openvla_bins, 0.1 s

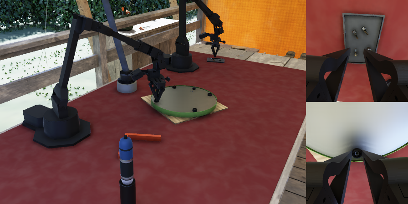R 15 -17 1306, 0 90 43, 28 42 -86, 19. L 410 -315 1949, -1 90 43, -24 41 -88, 26. Camera 589, 0 -90 -43

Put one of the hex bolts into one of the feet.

128 128 128 128 128 128 68 128 128 128 128 128 128 88
